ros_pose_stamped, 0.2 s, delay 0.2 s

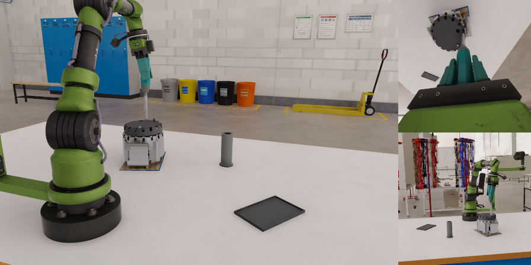R 460 76 293, 4 -19 -98, 95 30 -2, 36. Camera -504 -452 383, 91 31 -26, 33 -94 1
pose: {position: {x: 0.4600, y: 0.0760, z: 0.2932}, orientation: {x: 0.589, y: 0.802, z: -0.065, w: 0.076}}
gripper: {position: 0.0358}

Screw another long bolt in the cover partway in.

pose: {position: {x: 0.4597, y: 0.0795, z: 0.2903}, orientation: {x: 0.591, y: 0.800, z: -0.070, w: 0.077}}
gripper: {position: 0.0003}
